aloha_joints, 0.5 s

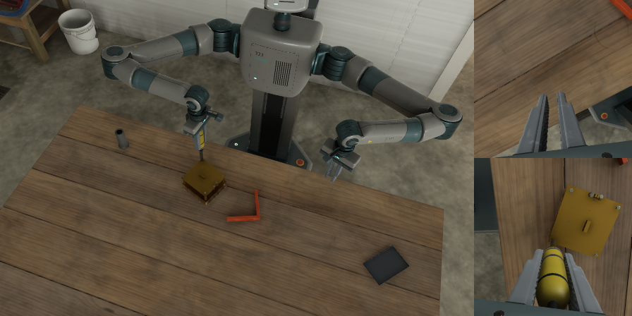R joints 98 45 -92 130 -83 89 5, 456 -186 207, -1 -1 -100, 98 -18 -1, 31. L joints 100 66 -92 131 98 -93 -137, 445 331 218, 0 0 -100, -36 -93 0, 14. Torso joints 667. Base. Camera 1308 218 1468, -54 -16 -82, -32 95 2
[1.745, 1.160, -1.602, 2.283, 1.704, -1.619, -2.389, 0.11, 1.713, 0.782, -1.607, 2.269, -1.448, 1.560, 0.096, 0.24, 0.667, 0.000, 0.000, 0.000]

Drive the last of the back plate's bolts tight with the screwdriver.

[1.745, 1.159, -1.601, 2.281, 1.705, -1.620, -2.389, 0.11, 1.717, 0.784, -1.606, 2.272, -1.444, 1.565, 0.099, 0.00, 0.667, 0.000, 0.000, 0.000]
